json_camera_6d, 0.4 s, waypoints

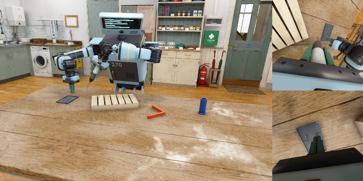R -476 9 1352, 0 95 30, 96 8 -27, 2. L -291 -112 1253, -51 77 38, -83 -56 2, 35. Base. Camera 491, 2 -95 -31
{"right": {"position": [-0.476, 0.009, 1.352], "rotation": [0.286, -0.291, 0.913, 0.958, 0.082, -0.274], "gripper": 0.002}, "left": {"position": [-0.291, -0.112, 1.253], "rotation": [-0.232, 0.299, -0.926, -0.826, -0.564, 0.025], "gripper": 0.035}, "base": [0.000, 0.000, 0.000]}

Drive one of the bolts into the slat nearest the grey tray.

{"right": {"position": [-0.466, 0.011, 1.346], "rotation": [0.701, -0.275, 0.658, 0.705, 0.123, -0.699], "gripper": 0.000}, "left": {"position": [-0.291, -0.114, 1.253], "rotation": [-0.232, 0.299, -0.926, -0.825, -0.565, 0.025], "gripper": 0.025}, "base": [0.000, 0.000, 0.000]}
